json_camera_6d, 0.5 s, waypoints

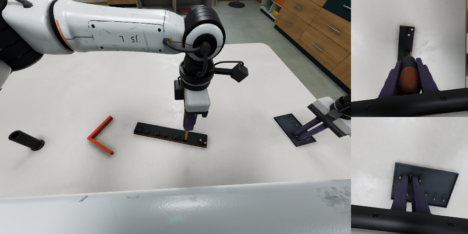R 524 75 557, 0 56 83, -27 -80 54, 10. L 42 14 425, 0 56 83, 5 83 -56, 32. Base. Camera 523, 0 -56 -83
{"right": {"position": [0.524, 0.075, 0.557], "rotation": [-0.964, 0.221, -0.147, -0.265, -0.801, 0.537], "gripper": 0.010}, "left": {"position": [0.042, 0.014, 0.425], "rotation": [0.999, -0.040, 0.025, 0.047, 0.830, -0.555], "gripper": 0.032}, "base": [0.000, 0.000, 0.000]}

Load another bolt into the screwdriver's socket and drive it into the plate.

{"right": {"position": [0.524, 0.077, 0.561], "rotation": [-0.964, 0.221, -0.147, -0.266, -0.802, 0.536], "gripper": 0.000}, "left": {"position": [0.042, 0.015, 0.426], "rotation": [0.999, -0.040, 0.025, 0.047, 0.830, -0.556], "gripper": 0.022}, "base": [0.000, 0.000, 0.000]}
